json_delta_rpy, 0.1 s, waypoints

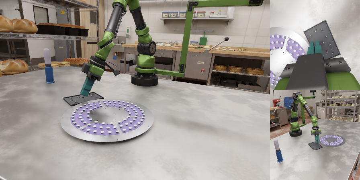R 427 -115 40, 31 -29 -91, -67 -74 1, 6. Camera 933 319 263, -88 -36 -30, -39 92 5

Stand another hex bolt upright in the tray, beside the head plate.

{"arm": {"position": {"x": 22.1, "y": 5.4, "z": 1.0}, "rotation": {"roll": 8.7, "pitch": 9.4, "yaw": 12.2}}}
